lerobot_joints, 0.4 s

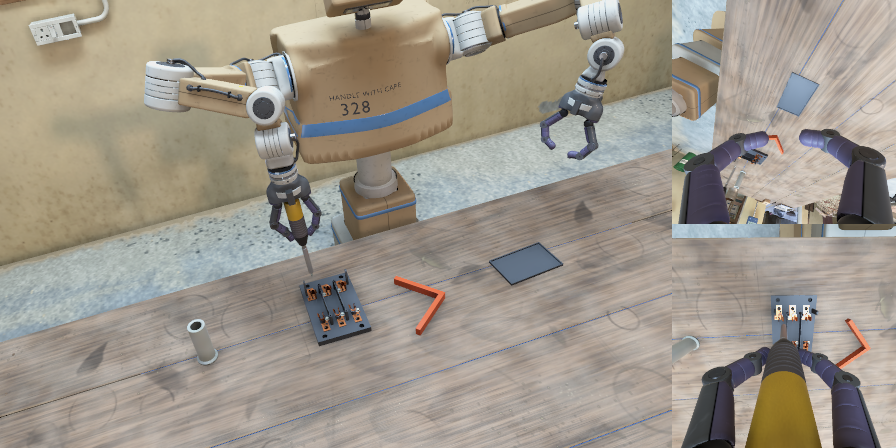R joints 127 46 -120 124 -70 18 79, 340 -287 222, 3 6 -100, 7 100 6, 26, tips 0 -22 146, 0 20 146. L joints 127 58 -116 102 -76 33 -13, 378 331 267, 0 -34 -94, 87 47 -17, 31, tips 0 24 130, 0 -24 131. Torso joints 496. Base. Camera 1372 -416 1025, -78 16 -61, 29 95 -12
{"right_j1.pos": 127.2, "right_j2.pos": 45.7, "right_j3.pos": -120.0, "right_j4.pos": 123.8, "right_j5.pos": -69.8, "right_j6.pos": 17.6, "right_j7.pos": 79.4, "right_grip.pos": 20, "right_thumb_x.pos": 0.0, "right_thumb_y.pos": -22.0, "right_thumb_z.pos": 146.0, "right_index_x.pos": 0.0, "right_index_y.pos": 20.4, "right_index_z.pos": 145.7, "left_j1.pos": 127.0, "left_j2.pos": 57.7, "left_j3.pos": -116.2, "left_j4.pos": 101.9, "left_j5.pos": -75.6, "left_j6.pos": 33.3, "left_j7.pos": -13.3, "left_grip.pos": 25, "left_thumb_x.pos": 0.0, "left_thumb_y.pos": 24.1, "left_thumb_z.pos": 130.3, "left_index_x.pos": 0.0, "left_index_y.pos": -23.8, "left_index_z.pos": 130.8, "t1.pos": 495.7, "forward.pos": 0.0, "left.pos": 0.0, "turn_left.pos": 0.0}

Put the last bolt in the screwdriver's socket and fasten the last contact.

{"right_j1.pos": 124.5, "right_j2.pos": 42.9, "right_j3.pos": -122.8, "right_j4.pos": 123.3, "right_j5.pos": -69.1, "right_j6.pos": 13.9, "right_j7.pos": 81.1, "right_grip.pos": 9, "right_thumb_x.pos": 0.0, "right_thumb_y.pos": 0.0, "right_thumb_z.pos": 137.0, "right_index_x.pos": 0.0, "right_index_y.pos": -12.3, "right_index_z.pos": 128.9, "left_j1.pos": 127.9, "left_j2.pos": 57.3, "left_j3.pos": -117.9, "left_j4.pos": 102.1, "left_j5.pos": -74.7, "left_j6.pos": 33.5, "left_j7.pos": -13.2, "left_grip.pos": 25, "left_thumb_x.pos": 0.0, "left_thumb_y.pos": 24.1, "left_thumb_z.pos": 130.5, "left_index_x.pos": 0.0, "left_index_y.pos": -23.9, "left_index_z.pos": 130.7, "t1.pos": 497.3, "forward.pos": 0.0, "left.pos": 0.0, "turn_left.pos": 0.0}
